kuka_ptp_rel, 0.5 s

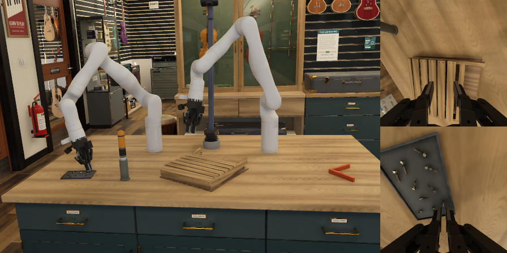R joints -44 45 -4 97 -13 47 -47, 436 -575 39, 3 25 -97, -99 14 0, 8. L joints 64 21 4 105 6 41 55, 313 -73 195, 19 -15 -97, -85 47 -24, 39. Camera 2002 176 633, -96 -14 -24, -14 99 -4

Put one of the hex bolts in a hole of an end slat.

R: PTP_REL {A1 0.00, A2 0.67, A3 -0.01, A4 0.19, A5 -0.12, A6 -0.84, A7 0.24}
R: GRIP(8.8)
